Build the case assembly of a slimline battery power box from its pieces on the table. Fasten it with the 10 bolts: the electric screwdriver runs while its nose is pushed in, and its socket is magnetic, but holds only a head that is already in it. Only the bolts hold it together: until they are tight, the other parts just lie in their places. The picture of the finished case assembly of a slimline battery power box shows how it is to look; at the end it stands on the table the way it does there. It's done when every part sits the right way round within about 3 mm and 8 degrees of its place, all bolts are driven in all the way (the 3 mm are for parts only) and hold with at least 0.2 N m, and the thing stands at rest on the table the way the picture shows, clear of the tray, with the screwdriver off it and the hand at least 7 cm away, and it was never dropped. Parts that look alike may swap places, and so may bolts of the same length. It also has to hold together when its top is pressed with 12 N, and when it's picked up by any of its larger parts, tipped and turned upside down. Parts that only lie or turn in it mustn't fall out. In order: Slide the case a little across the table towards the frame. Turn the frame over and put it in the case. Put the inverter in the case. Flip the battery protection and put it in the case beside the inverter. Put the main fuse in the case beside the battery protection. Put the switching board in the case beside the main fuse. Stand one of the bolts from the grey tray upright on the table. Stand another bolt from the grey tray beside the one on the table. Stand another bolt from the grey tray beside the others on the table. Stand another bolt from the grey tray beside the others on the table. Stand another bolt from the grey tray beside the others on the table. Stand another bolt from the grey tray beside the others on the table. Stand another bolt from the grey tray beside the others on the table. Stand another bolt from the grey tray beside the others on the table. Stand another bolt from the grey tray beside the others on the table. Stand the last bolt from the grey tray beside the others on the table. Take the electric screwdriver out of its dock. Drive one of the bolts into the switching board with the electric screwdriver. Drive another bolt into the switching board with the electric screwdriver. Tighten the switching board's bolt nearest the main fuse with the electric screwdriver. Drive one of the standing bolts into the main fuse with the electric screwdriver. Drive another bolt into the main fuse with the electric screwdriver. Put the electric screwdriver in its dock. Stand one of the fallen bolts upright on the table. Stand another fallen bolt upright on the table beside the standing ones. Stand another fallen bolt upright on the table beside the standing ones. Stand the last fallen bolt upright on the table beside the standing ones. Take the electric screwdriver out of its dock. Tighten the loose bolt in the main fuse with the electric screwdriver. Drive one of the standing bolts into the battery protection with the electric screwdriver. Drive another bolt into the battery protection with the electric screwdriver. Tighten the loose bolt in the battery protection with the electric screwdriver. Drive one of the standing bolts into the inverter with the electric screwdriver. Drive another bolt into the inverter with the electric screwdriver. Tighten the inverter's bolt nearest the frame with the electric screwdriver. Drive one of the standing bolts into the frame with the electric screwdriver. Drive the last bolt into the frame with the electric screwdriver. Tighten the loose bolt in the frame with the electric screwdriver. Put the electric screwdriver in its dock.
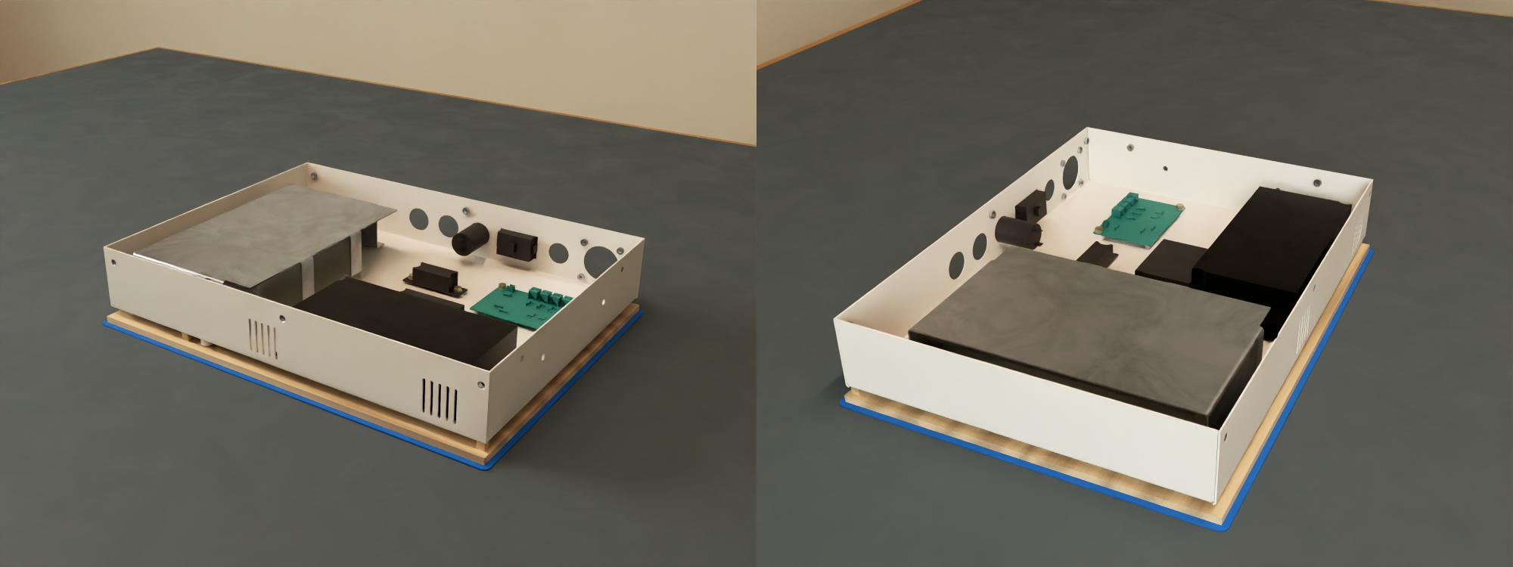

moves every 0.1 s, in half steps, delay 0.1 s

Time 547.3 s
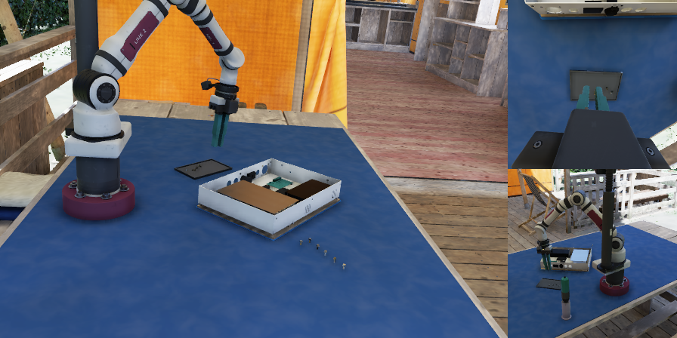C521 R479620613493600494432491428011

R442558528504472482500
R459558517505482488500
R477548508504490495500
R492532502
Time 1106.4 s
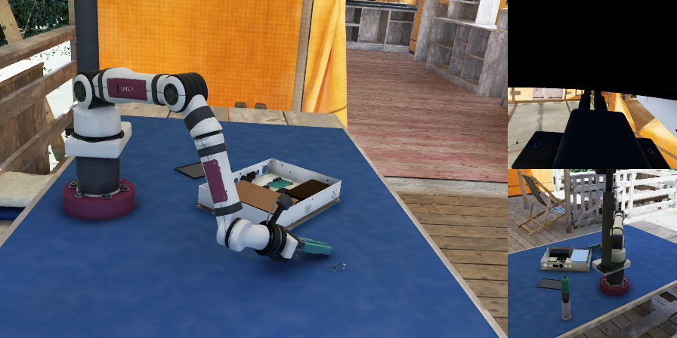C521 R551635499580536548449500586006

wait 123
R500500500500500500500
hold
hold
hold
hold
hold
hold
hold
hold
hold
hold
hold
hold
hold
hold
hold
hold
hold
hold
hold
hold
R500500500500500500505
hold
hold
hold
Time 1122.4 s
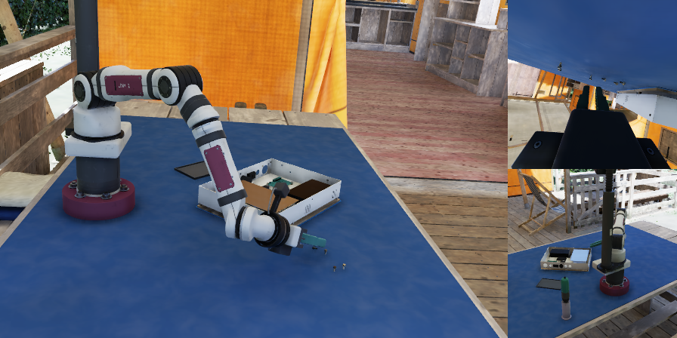C521 R545630498566545560427520565011

R499496507467456493500
R497496508469456492500
R497496508468456490500
R498498505468456490500
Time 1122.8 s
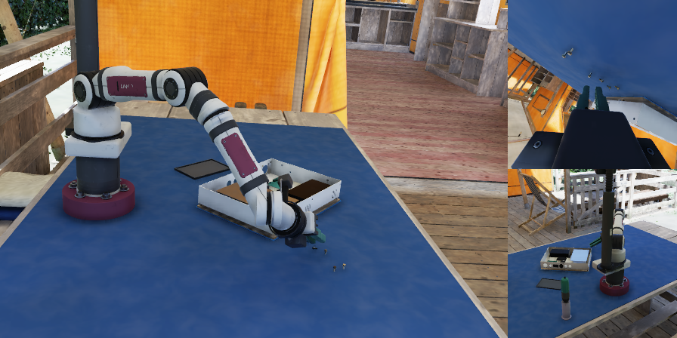C521 R544630499548558566412537531011

R497498504469456492500
R498498505468456490500
R498500505468456490500
R498500505470456491500
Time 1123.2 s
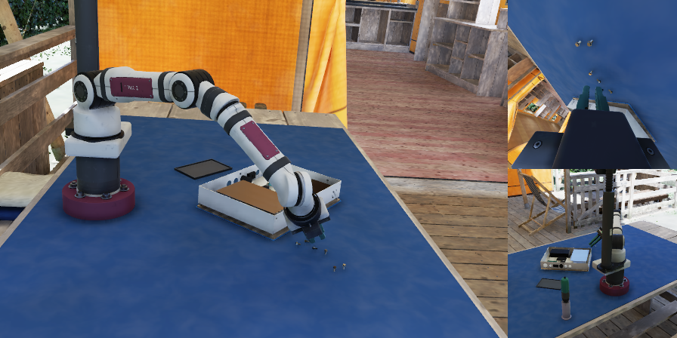C521 R543630499531571563412547490011

R497500504469456489500
R497500504469456489500
R498500505470456491500
R497502504470456491500
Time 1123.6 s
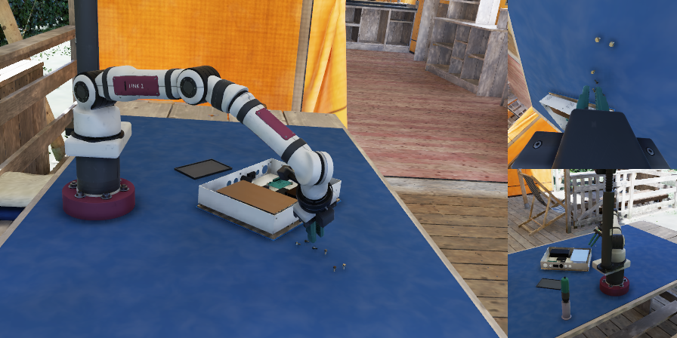C521 R543630500517583553426547451011

R497502504470454491500
R496502505470454491500
R497500506470456491500
R497500506470454491500
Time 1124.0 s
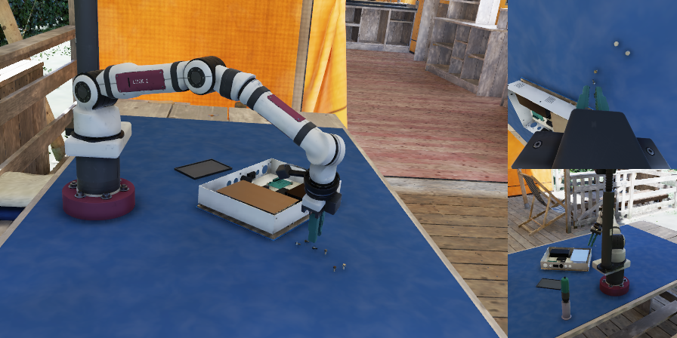C521 R542630500508592538452537420011

R498502505469454492500
R497504504469454492500
R497504504471456492500
R497506504474460493500
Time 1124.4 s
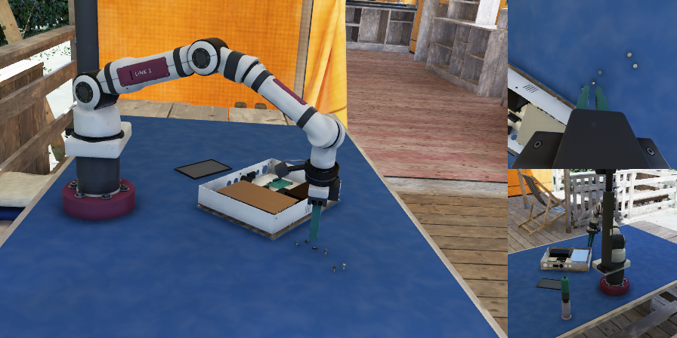C521 R542630501505599515491516402011

R500510504477464494500
R499516503483476498500
R498518501491488500500
R498512501
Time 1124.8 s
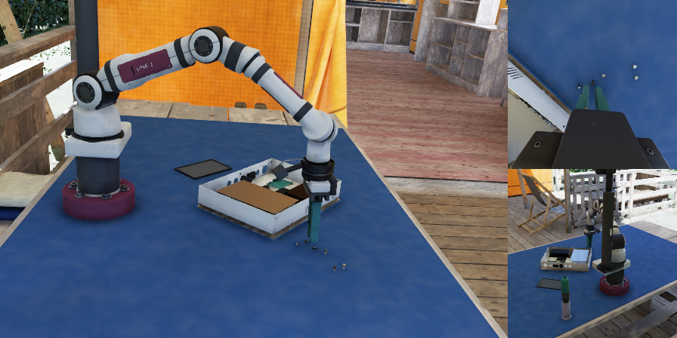C521 R542633501506600502514501401011

R500504500
hold
hold
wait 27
R500504500
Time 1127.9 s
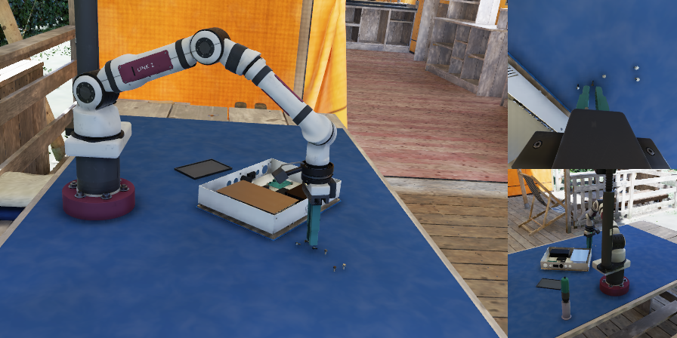C521 R542634501506600501514500401011

R500510500
R502512499
R503512501
R501512502
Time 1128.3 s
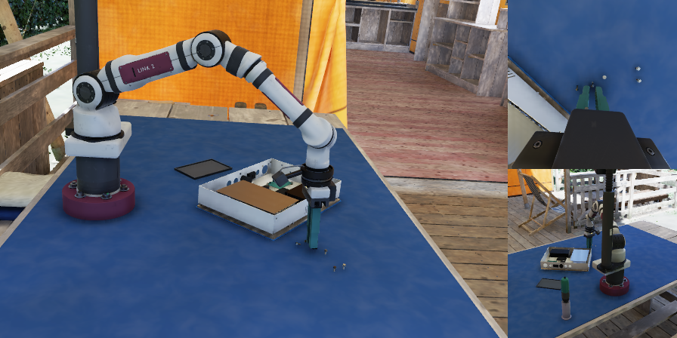C521 R542636501506600501514501401011

R500510500499500498500
R500506500
R500504500
hold
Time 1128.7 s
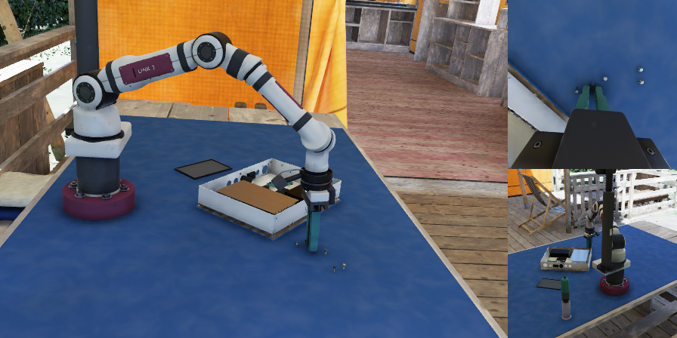C521 R542638502507600501515500401011

R500502500
R500504500
hold
R500504500
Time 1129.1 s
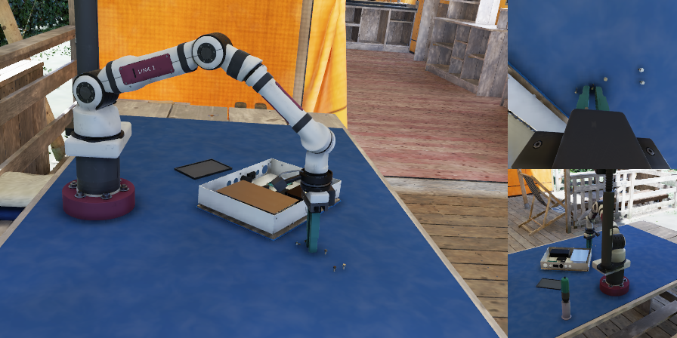C521 R542639502507600501515500401011

hold
R500500500
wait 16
R500500500500500500497
hold
hold
R500500500500500500497
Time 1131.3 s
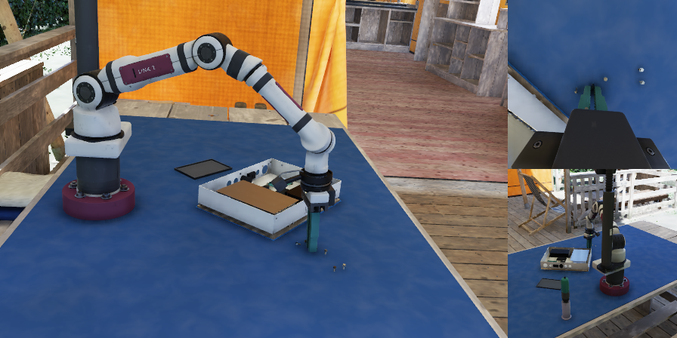C521 R542639502507600501515500401007

hold
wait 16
R500498500
R500494500
R500488500
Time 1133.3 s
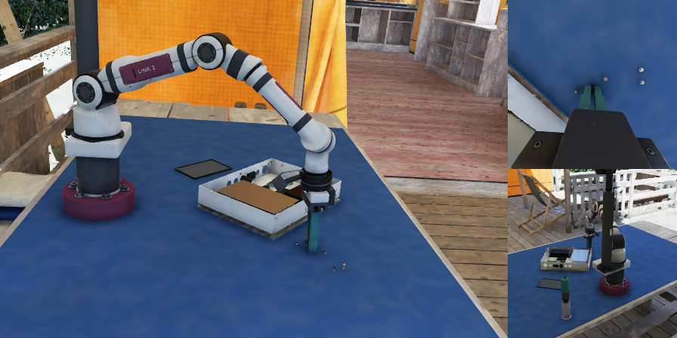C521 R542638502507600501514500401006

R500480500
R499478498503504501500
R501478497508514503500
R503478496515524503500
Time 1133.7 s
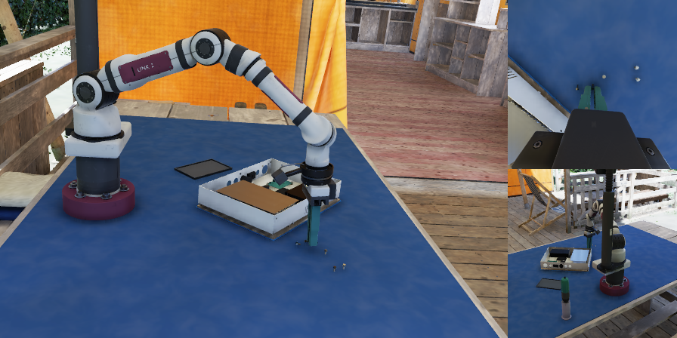C521 R542634501506600502512502401006

R503484494522534504500
R504492491525542505500
R506494490526546507500
R504496491526546507500
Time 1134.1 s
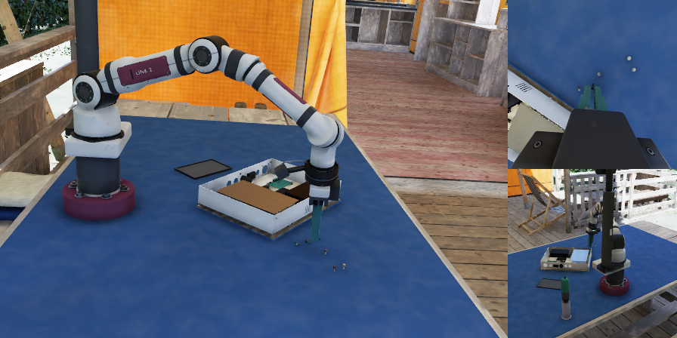C521 R543631500505598517484518403006

R504496491528546506500
R506496490528544506500
R505496488526544507500
R504498491526544507500
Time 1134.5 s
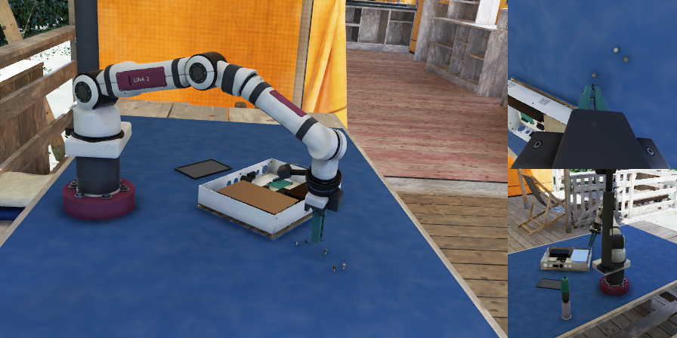C521 R544630498509594534451534420006

R504498491529544508500
R504498491529544508500
R504498491529544508500
R504498491529544508500
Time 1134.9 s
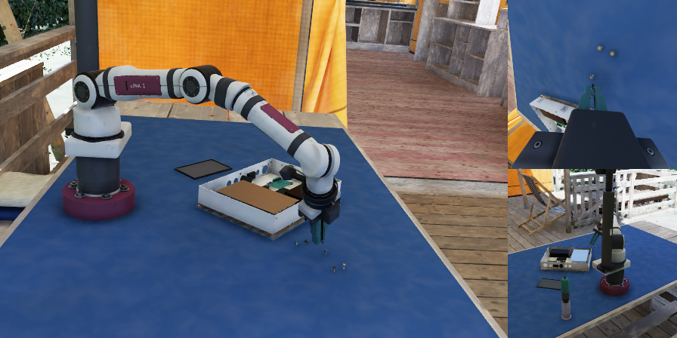C521 R545630497519584550423545454006

R504500491529544508500
R504500491529544508500
R504500491531544507500
R506500490531542508500
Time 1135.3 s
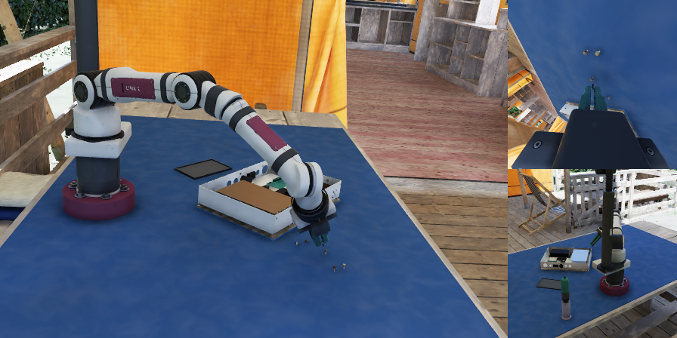C521 R546630495531575558412546488006

R506500490531542508500
R504500491531542507500
R503500489531542507500
R504502487533542507500
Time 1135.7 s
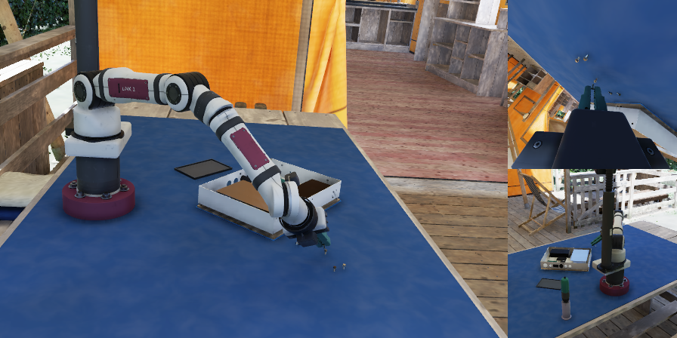C521 R547629494547563562412539527006

R505500488532540506500
R505502488532540506500
R506504490534540505500
R505506488533540503500
